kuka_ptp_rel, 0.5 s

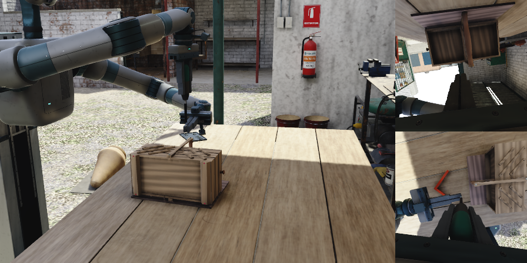R joints 104 -1 -85 79 -77 98 -79, 573 127 1084, 0 0 -100, -34 -94 0, 32. L joints 50 54 -66 94 -22 53 -97, 575 137 936, -1 -100 -7, 100 -1 0, 2. Torso joints 669. Base. Camera 962 -1292 1329, -23 94 -26, 97 23 -2

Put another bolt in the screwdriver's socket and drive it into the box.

R: PTP_REL {A1 -1.15, A2 0.19, A3 -0.72, A4 0.70, A5 -0.94, A6 -0.98, A7 0.21}
R: GRIP(22.5)
L: GRIP(0.2)
